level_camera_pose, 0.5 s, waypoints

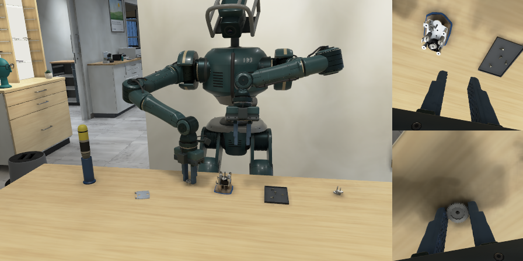R -38 516 1110, 0 100 0, 76 0 -65, 29. L 148 356 1058, -5 95 -30, 99 1 -11, 29. Base. Camera 530, -1 28 96, 100 3 0
R490629528500600500576500435029 L537589515495595470599501489029 B500500500

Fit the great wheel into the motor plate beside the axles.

R491622527506600501567496426024 L534588517476593473593530523040
